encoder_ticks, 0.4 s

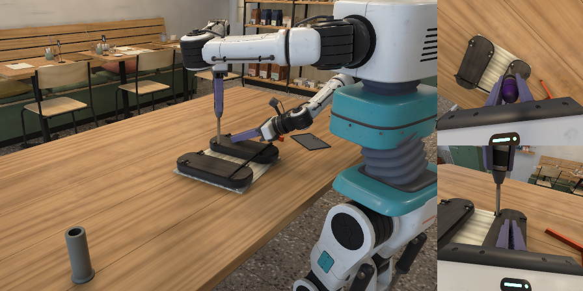R joints 61 3 -113 88 -12 -61 -78, 501 151 59, 78 45 -44, 50 -86 0, 7. L joints 82 38 -80 85 83 -95 -70, 523 214 185, -1 0 -100, 89 -45 -1, 32. Torso joints 389. Base. Camera -483 880 565, 76 -51 -40, -55 -83 0
2743,2081,762,3050,1906,1356,1163,7,2981,2480,1140,3018,2997,967,1248,32,389,0,0,2048

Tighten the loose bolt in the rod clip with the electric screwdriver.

2743,2080,762,3047,1914,1357,1161,9,2978,2488,1146,3040,2990,964,1336,0,389,0,0,2048
